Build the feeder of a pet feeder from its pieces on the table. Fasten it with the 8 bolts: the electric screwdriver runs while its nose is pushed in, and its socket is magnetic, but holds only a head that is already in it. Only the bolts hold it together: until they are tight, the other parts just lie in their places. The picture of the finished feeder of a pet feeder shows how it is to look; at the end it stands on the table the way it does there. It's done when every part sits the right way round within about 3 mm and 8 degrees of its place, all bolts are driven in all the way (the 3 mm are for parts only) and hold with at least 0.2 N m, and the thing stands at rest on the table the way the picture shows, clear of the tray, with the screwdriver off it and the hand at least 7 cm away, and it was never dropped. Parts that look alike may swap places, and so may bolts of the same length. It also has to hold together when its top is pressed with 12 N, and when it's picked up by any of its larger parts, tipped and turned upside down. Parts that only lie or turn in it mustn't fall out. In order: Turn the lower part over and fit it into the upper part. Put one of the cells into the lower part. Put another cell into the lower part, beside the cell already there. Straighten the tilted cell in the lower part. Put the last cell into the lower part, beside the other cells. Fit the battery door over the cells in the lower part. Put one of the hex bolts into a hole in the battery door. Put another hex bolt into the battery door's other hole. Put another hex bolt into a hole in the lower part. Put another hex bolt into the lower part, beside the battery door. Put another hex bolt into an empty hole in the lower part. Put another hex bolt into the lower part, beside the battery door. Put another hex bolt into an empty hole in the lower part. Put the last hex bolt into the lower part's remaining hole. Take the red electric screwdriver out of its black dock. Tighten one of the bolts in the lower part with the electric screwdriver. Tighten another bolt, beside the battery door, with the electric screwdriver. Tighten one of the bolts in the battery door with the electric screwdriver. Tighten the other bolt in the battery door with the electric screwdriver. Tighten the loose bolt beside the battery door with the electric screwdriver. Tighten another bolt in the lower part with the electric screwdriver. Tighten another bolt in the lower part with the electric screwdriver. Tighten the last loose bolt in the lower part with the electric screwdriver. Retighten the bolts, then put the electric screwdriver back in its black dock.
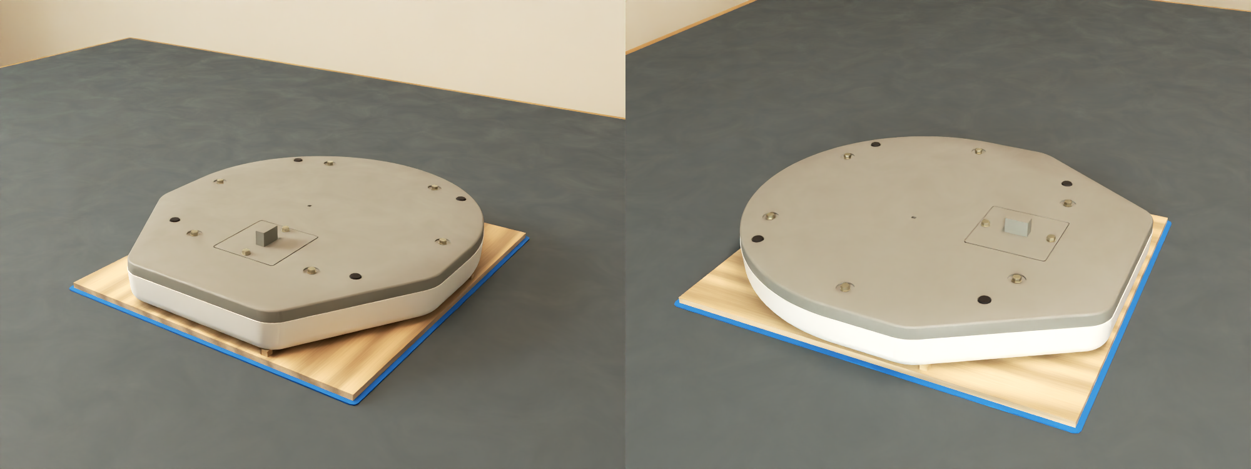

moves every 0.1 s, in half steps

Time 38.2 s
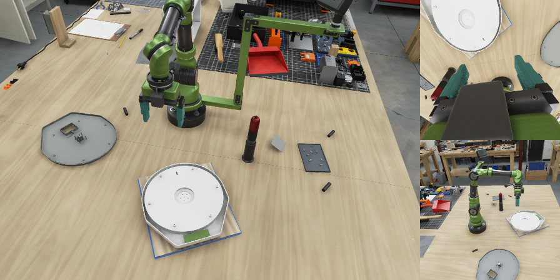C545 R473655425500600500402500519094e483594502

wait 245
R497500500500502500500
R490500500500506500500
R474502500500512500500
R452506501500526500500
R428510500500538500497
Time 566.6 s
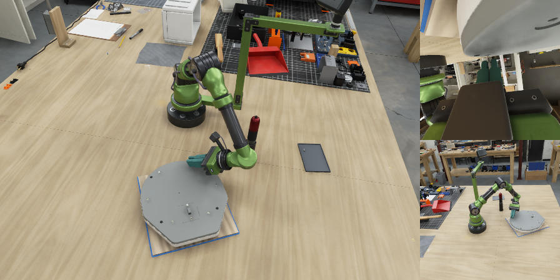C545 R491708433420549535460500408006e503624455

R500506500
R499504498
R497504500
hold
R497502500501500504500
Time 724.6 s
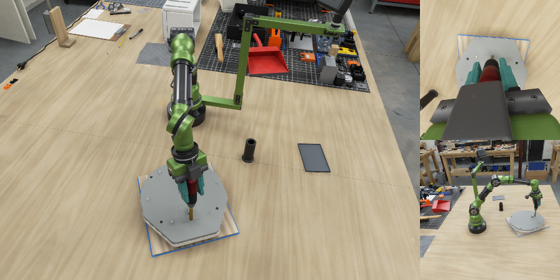C545 R496680376514596477415501448037e485610465

R478466495
R461466488
R449474485
R445484483
R457494486
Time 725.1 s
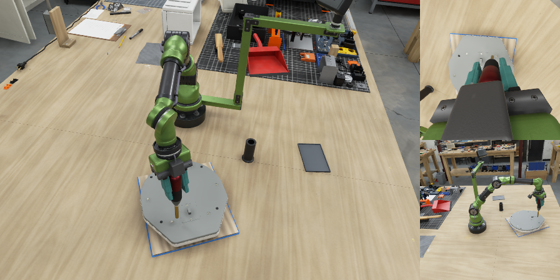C545 R485673373514597478415501448037e482612463

R472496492
hold
hold
R500498500
hold
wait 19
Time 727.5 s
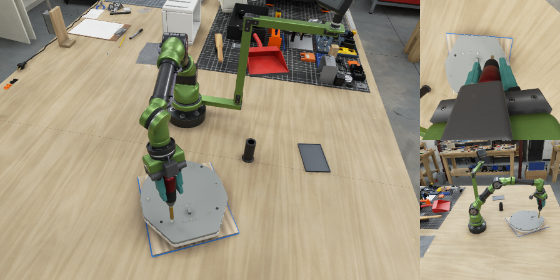C545 R482673372514596478415501448037e480613462

R500504500
R500510503
R498516504
R498520504
R500520503
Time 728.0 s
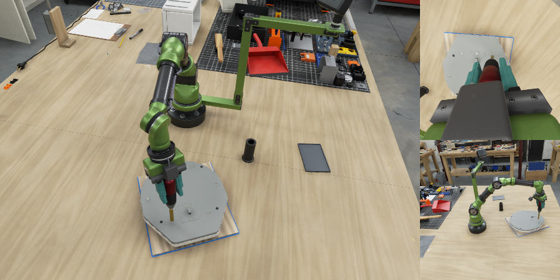C545 R482677373514596478415501448037e480613463

R498514501
R498510501
R500510500
R500508500
R500512500
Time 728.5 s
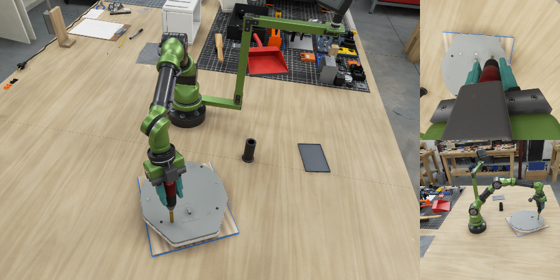C545 R482679373514596478415500448037e480613462

R501512502
hold
hold
R500508500
hold
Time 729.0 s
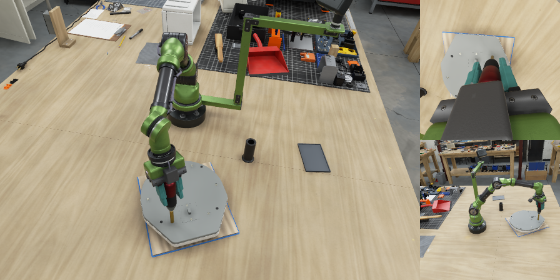C545 R482680373514596478415500448037e480613463

hold
hold
hold
hold
R500508500
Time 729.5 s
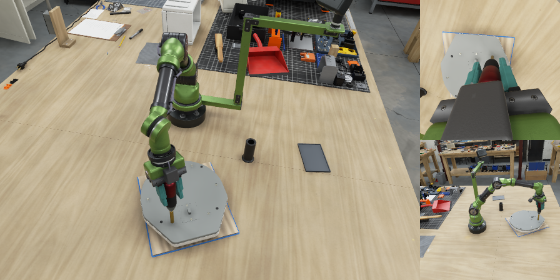C545 R482680373514596478415500448037e480613462

hold
R500510500
hold
R500510500
R501510502
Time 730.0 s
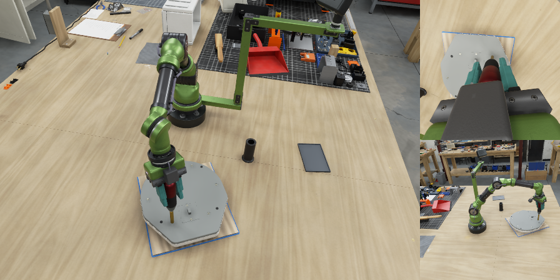C545 R482680373514596478415500448037e480613462

hold
hold
R500510500
hold
hold
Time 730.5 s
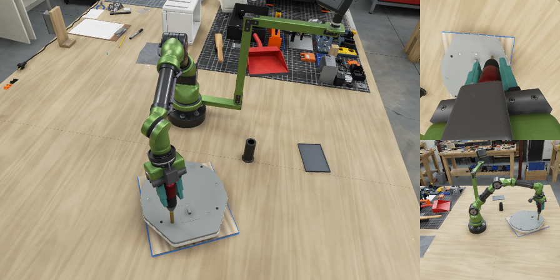C545 R482681373514596478415500448037e480613462

hold
R500510500
hold
hold
hold
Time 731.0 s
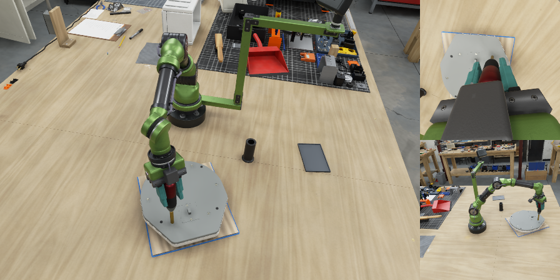C545 R482681373514596478415500448037e480613462

hold
hold
hold
hold
hold
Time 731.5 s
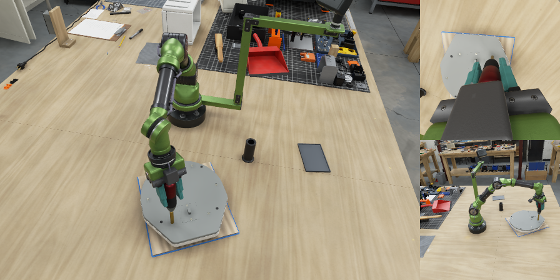C545 R482681373514596478415501448037e480613462

hold
R500510500
hold
hold
hold
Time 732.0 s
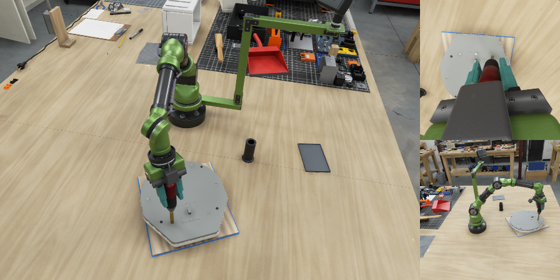C545 R482681373514596478415501448037e480613462

R500510500
hold
R501510502
hold
hold
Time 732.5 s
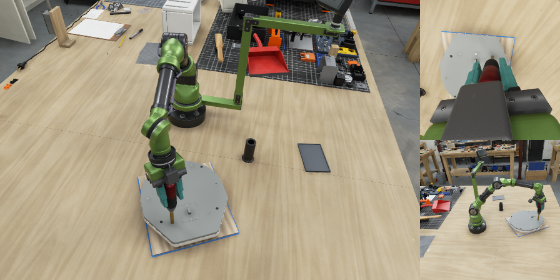C545 R482681373514596478415500447037e480613462

hold
hold
hold
hold
R500508500
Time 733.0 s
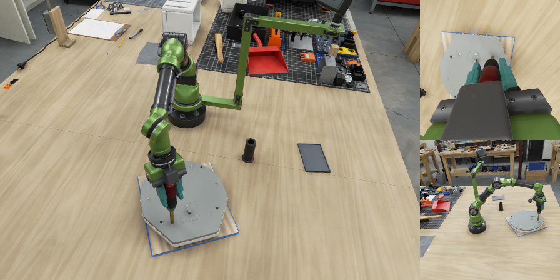C545 R482681373514596478415500448037e480613462

R500506500
R500502500
R500496503
R497488503
R494476505
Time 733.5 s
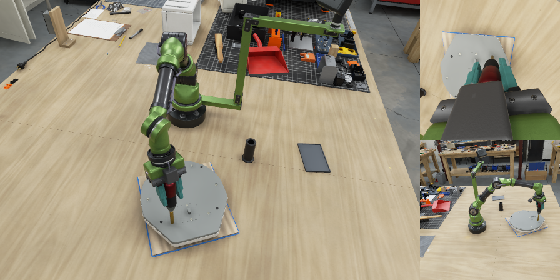C545 R482680373515596477415501448037e480613463

R481462515
R466460528
R449468542
R439478558
R436492560
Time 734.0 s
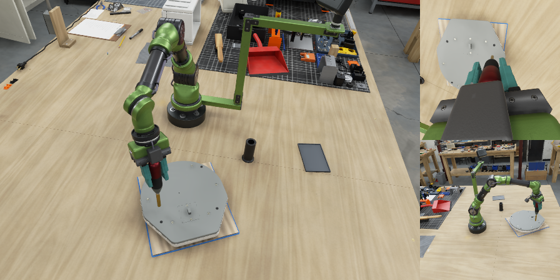C545 R470672384514596477415500448037e476606471

R441502554
R456506541
R475504526
R489500512
R495500504
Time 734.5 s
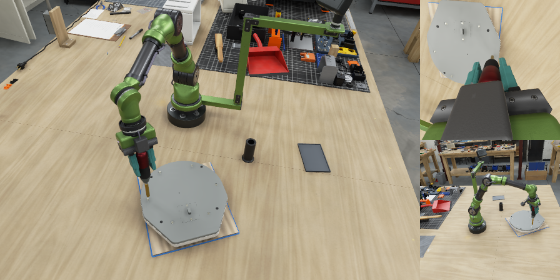C545 R462673392514596478415501448037e474603478

hold
hold
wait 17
R498502501
R498508504
R497516505
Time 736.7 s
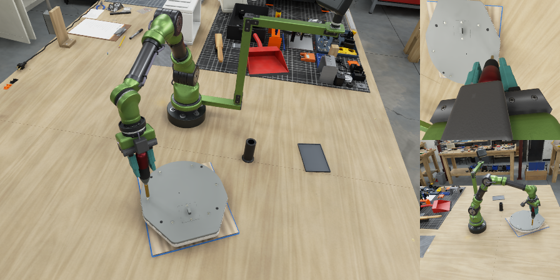C545 R461675392514596478415501448037e474603478

R497522505
R497520503
R498514501
R500510500
R500508500
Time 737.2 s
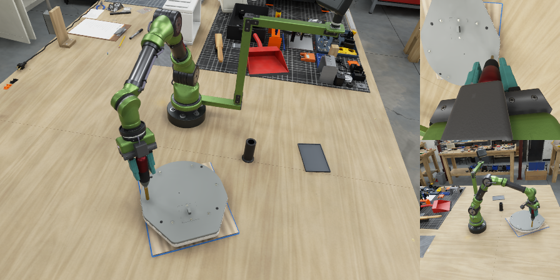C545 R461679393514596478415500448037e473603478

R500510500
R500512500
R500512500
R498512501
hold
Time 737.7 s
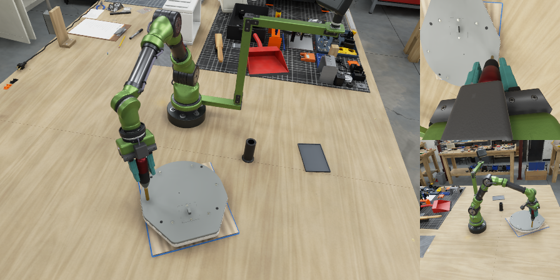C545 R461680393514596478415501448037e473603478

hold
hold
hold
hold
hold
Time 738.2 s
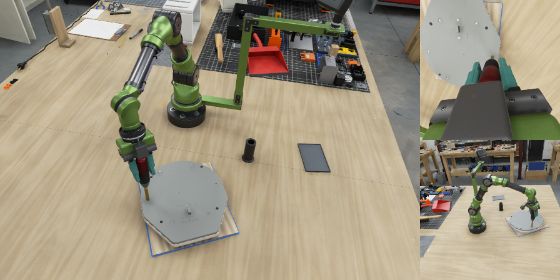C545 R461680393514596478415501448037e473603478

R500508500
hold
R501510502
hold
R500510500
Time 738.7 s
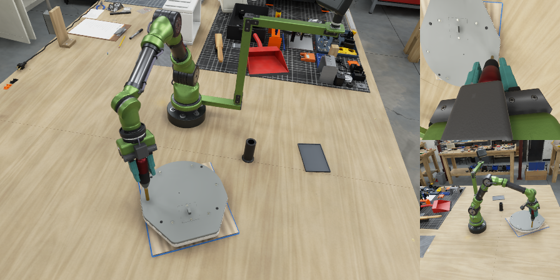C545 R461680393514596477415500448037e473603478

hold
R500510500
R501510502
hold
hold
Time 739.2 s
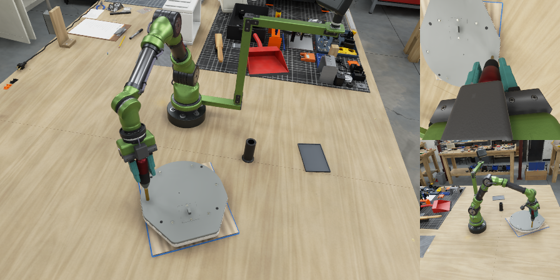C545 R461681393514596478415500448036e473603477

hold
hold
hold
hold
hold
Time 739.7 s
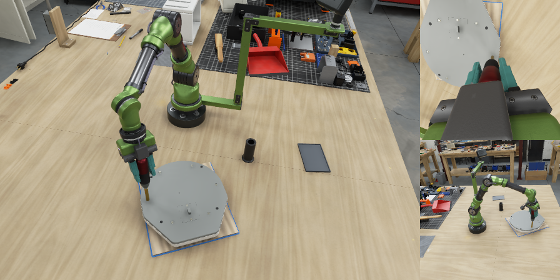C545 R461681393514596478415500448036e473603477

hold
hold
hold
hold
R500510503
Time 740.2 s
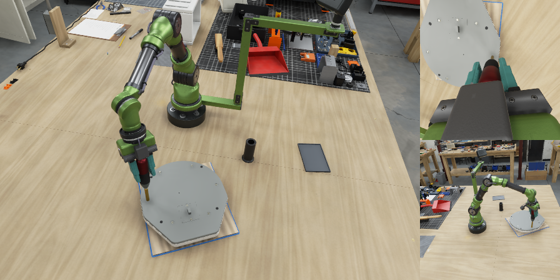C545 R461681393514596478415500448036e473603477

hold
hold
hold
hold
R498510501
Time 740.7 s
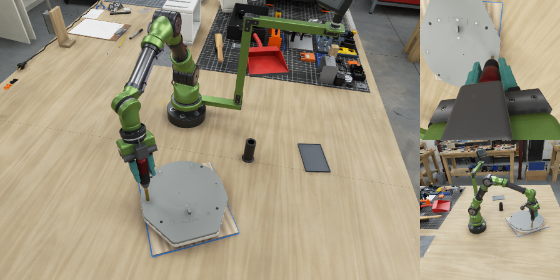C545 R461681393514596477415500448036e473603478

hold
hold
hold
hold
hold
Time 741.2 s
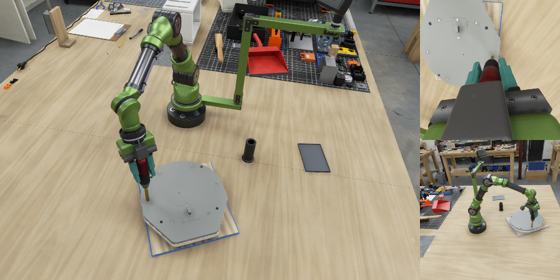C545 R461681393515596477415501448036e473603477

hold
hold
R498510501
hold
hold
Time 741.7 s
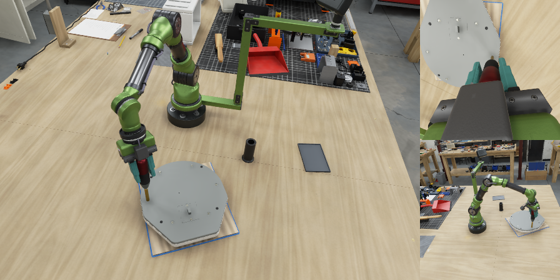C545 R461681393514596477415501448035e473603477

hold
hold
R500506503
R500504503
R500500503
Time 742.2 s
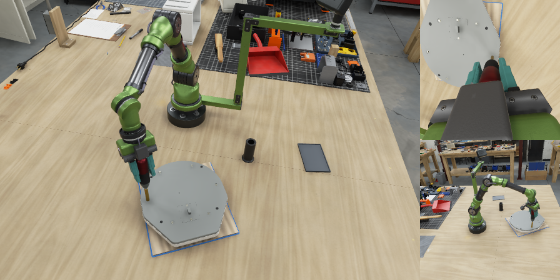C545 R461681393514596477415500448035e473603477

R500492503
R501480507
R502468519
R506462536
R513468557
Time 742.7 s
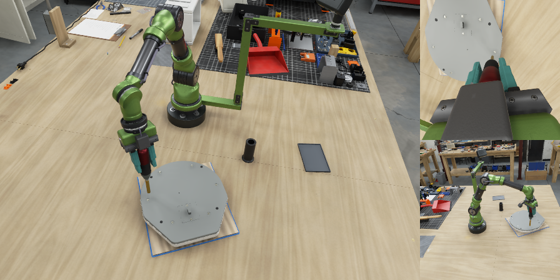C545 R462675398514596478415500448035e475601482

R518476578
R521486589
R519496583
R516504567
R510504544
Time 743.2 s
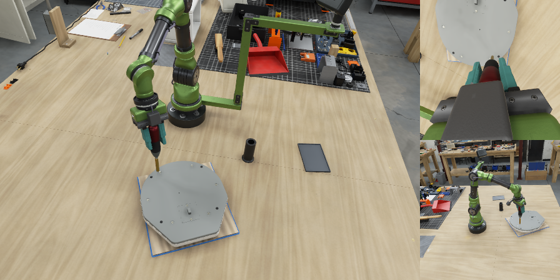C545 R467673417514596477415500448035e481594501

R506502523
hold
hold
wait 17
R501500502
R500506503
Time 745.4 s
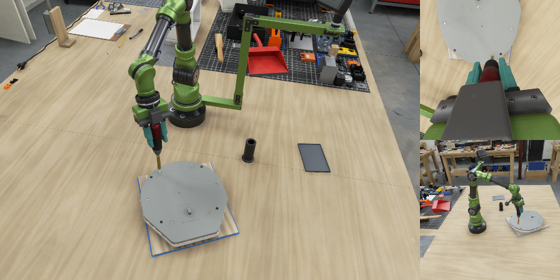C545 R468673420514596478415501448035e481594504

R500512503
R498518504
R498522504
R498518501
R500512500
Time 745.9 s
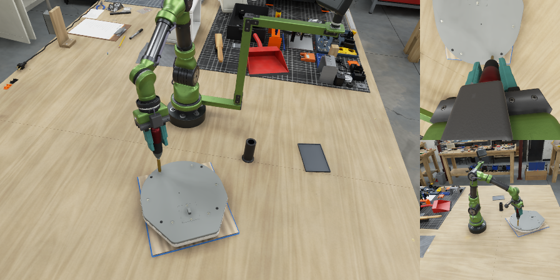C545 R467678421514596478415501448035e481594503

R500510500
R501510502
R500510500
R500510500
R498508501
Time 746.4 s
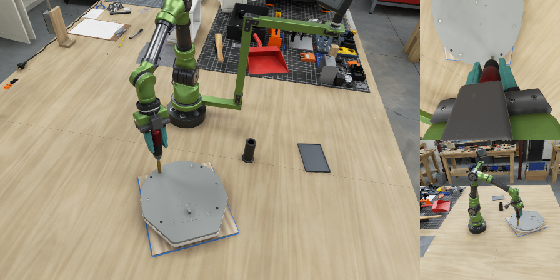C545 R467680421514596478415501448035e481594502

R498508501
hold
hold
hold
hold
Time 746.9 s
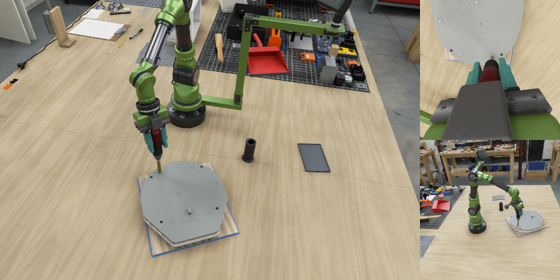C545 R467680421515596478415501448035e481594502

hold
R501508502
hold
hold
R500508500
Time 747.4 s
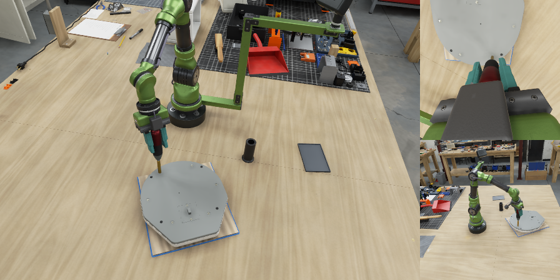C545 R467680421514596478415501448035e481594502

hold
R500508500
hold
R500508503
hold
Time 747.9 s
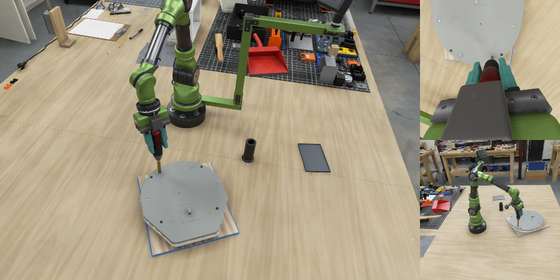C545 R467681421514596478415501448035e481594502

hold
R500508500
hold
hold
R501508502
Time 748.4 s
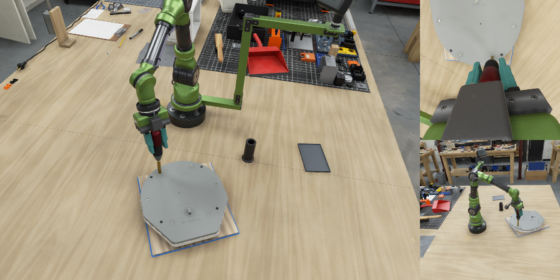C545 R467681421514596478415501448035e481594501

hold
hold
hold
hold
hold
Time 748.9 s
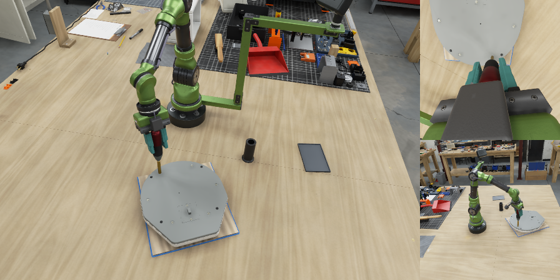C545 R467681421514596478415501448035e481594502

R501508502
hold
R500508500
R500508500
hold
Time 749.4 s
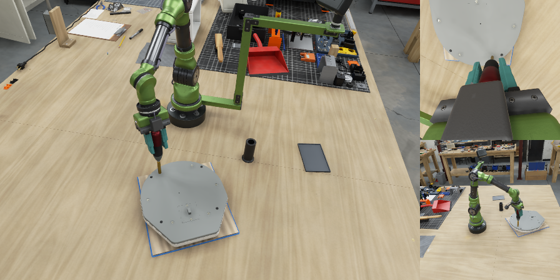C545 R467681421514596478415501448035e481594501

hold
R501508502
hold
hold
R500508503
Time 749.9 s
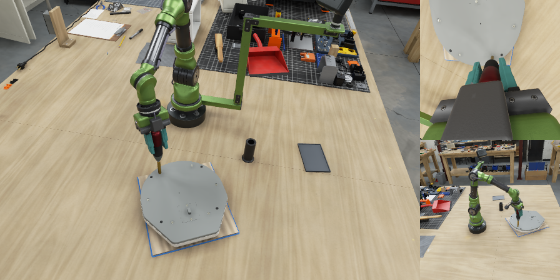C545 R468681421514596478415500447035e481594501

hold
hold
R501508502
hold
hold
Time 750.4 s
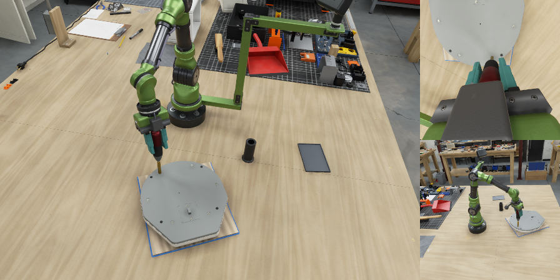C545 R467681421514596477415500448035e481594502

hold
hold
hold
hold
R501504502
